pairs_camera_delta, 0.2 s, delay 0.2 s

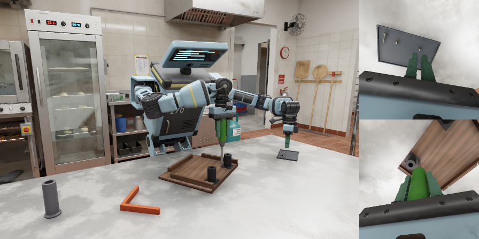R 188 63 993, 3 98 17, -93 9 -36, 34. L 583 141 1221, 1 98 19, 47 -17 86, 10. Base. Camera 421, -1 -98 -19

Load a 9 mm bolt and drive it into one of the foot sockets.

R: position x=+0 y=+5 z=+1 rotation rx=+0.0 ry=+0.0 rz=-0.1 grip=-10 | L: position x=+0 y=+0 z=+0 grip=-1 | base forward=+0 left=+0 turn_left=+0.0
